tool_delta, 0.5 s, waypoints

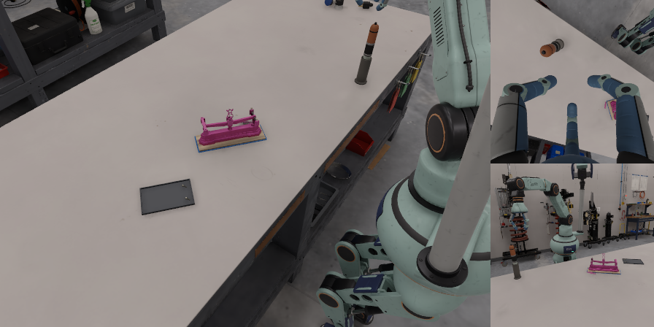R 401 498 1178, 0 100 0, -61 0 -80, 55, tips 0 -36 147, 31 18 146, -31 18 147. Base. Camera 836, 0 73 69, 100 1 0

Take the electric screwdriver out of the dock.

R499500500500500500501t500500500i500500500m500500500 B499441501
